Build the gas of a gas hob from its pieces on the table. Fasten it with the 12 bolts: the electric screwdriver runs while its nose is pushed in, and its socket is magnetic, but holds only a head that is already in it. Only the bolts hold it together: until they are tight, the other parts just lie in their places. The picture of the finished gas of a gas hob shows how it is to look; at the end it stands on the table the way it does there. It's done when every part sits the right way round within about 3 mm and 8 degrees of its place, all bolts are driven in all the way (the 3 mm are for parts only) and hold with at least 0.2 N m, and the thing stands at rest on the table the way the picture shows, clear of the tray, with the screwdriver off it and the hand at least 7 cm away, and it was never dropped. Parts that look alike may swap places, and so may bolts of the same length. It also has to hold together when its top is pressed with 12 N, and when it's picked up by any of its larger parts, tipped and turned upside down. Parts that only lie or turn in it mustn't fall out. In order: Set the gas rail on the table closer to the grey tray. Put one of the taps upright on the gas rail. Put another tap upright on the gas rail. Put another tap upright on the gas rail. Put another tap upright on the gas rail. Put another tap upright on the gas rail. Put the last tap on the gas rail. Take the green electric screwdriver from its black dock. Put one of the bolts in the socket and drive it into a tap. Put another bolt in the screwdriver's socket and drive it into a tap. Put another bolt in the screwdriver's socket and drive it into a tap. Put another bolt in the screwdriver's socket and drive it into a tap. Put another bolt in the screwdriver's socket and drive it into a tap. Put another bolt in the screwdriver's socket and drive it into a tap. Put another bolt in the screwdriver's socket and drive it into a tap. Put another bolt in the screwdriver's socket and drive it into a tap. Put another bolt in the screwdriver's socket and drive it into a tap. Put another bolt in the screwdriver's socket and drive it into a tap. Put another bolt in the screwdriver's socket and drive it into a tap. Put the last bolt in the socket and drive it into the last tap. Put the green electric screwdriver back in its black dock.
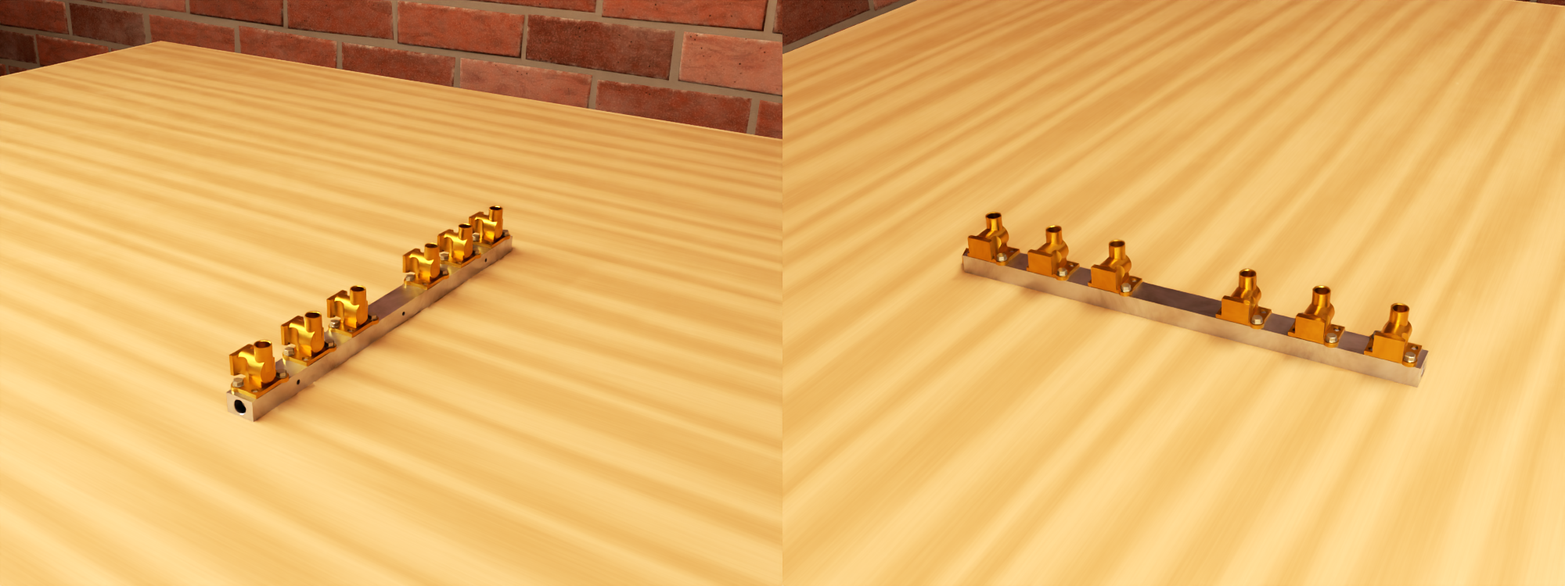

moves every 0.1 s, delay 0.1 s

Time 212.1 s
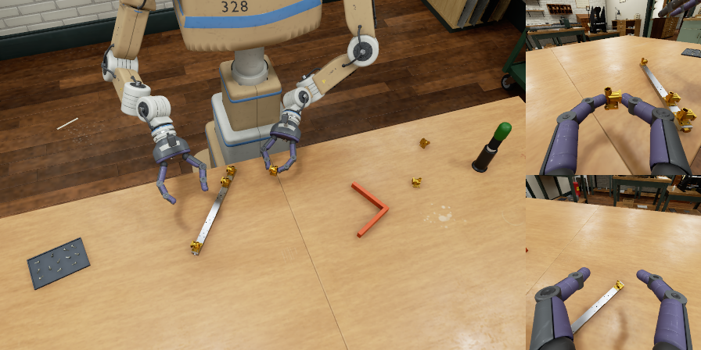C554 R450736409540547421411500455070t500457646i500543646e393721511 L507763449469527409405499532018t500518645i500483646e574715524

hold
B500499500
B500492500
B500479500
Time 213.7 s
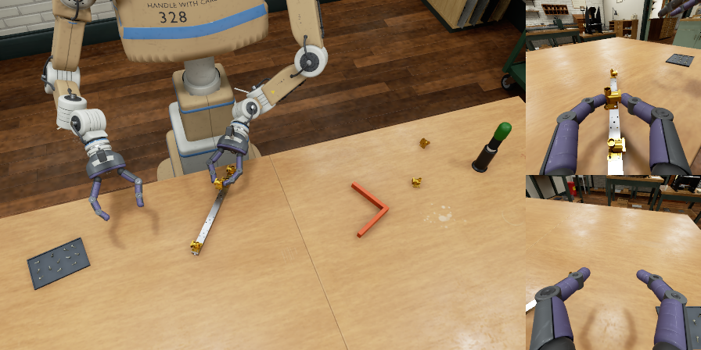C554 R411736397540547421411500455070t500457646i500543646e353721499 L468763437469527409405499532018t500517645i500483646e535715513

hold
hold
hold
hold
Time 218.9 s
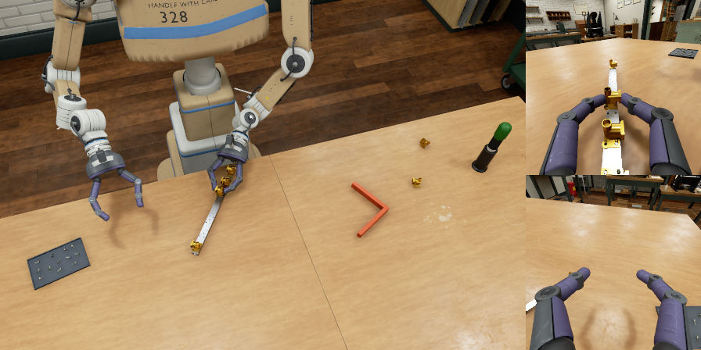C554 R411736397540547421411500455070t500457646i500543646e353721499 L467773438470522407405501531018t500517645i500483646e525720518

hold
hold
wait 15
L501499501
L500501501499499500500
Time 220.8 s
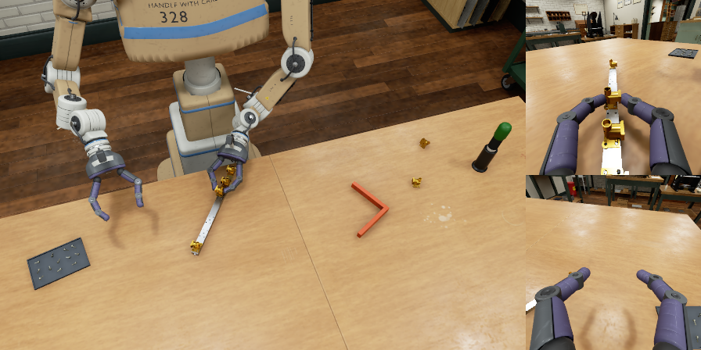C554 R411736397540547421411500455070t500457646i500543646e353721499 L467773438470522407405501531018t500517645i500483646e525720518

L500503501
L500505501499499500500
L501505501499499499500t500491497
L500504502
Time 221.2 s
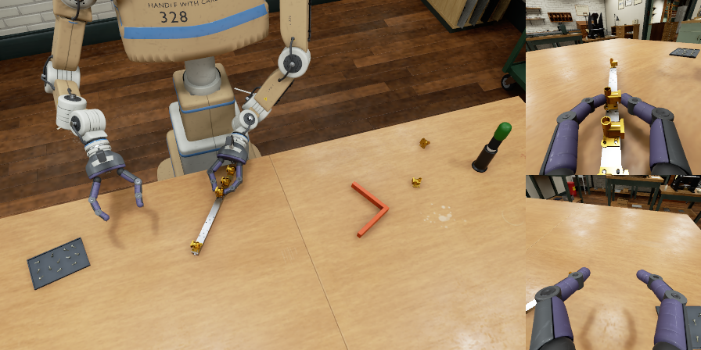C554 R411736397540547421411500455070t500457646i500543646e353721499 L467775437471521407405501530018t500517645i500483646e522721520

L501503501500499500500
L501502501
L500501501
hold
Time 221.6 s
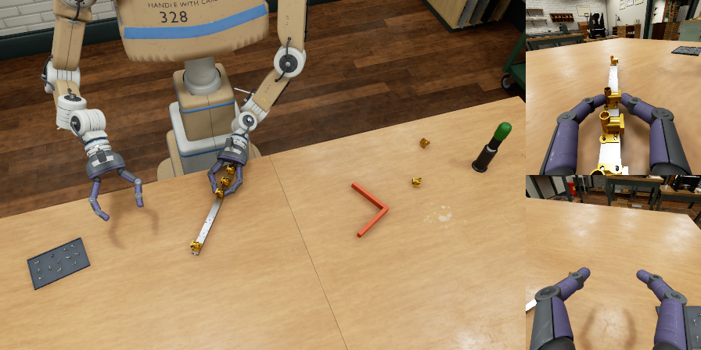C554 R411736397540547421411500455070t500457646i500543646e353721499 L467777438472521406404502529018t500517645i500483646e519722521

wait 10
Lt500494498i500510497
Lt500499499i500502499
Lt500502500i500498500
Lt500504500i500496500
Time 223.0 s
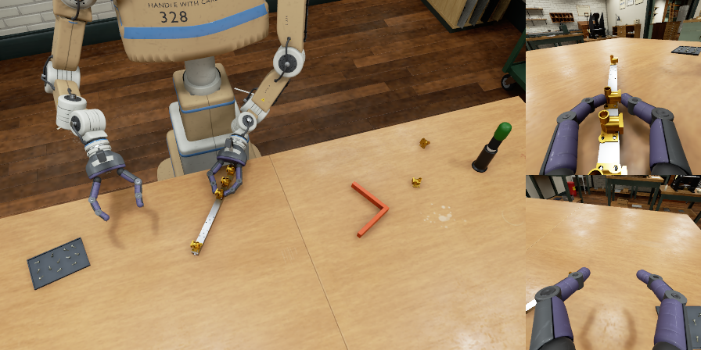C554 R411736397540547421411500455070t500457646i500543646e353721499 L467777438472521406404502529018t500518645i500482646e519722521

Lt500505500i500494500
Lt500506500i500494500
Lt500504501
hold
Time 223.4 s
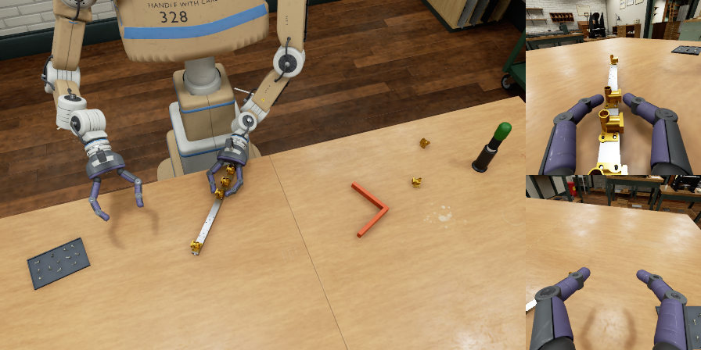C554 R411736397540547421411500455070t500457646i500543646e353721499 L467777438472521406404502529029t500523645i500477646e519722521

Li500499501
L501497501t500501500
L501495501
L501493501
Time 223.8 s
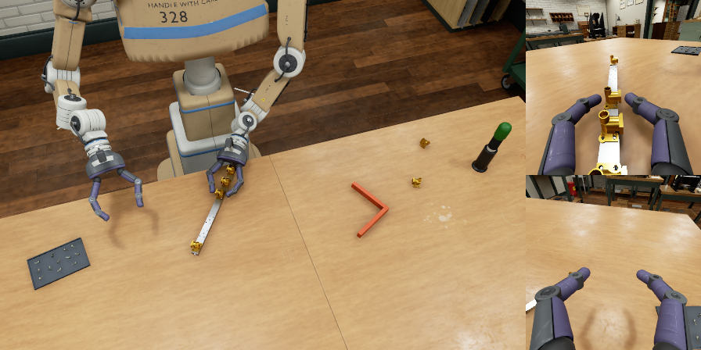C554 R411736397540547421411500455070t500457646i500543646e353721499 L467777438472521406404502529034t500525646i500475647e519722521

L500489502
L501483503
L502477505t500508500i500492500
L503477507t500513500i500487500
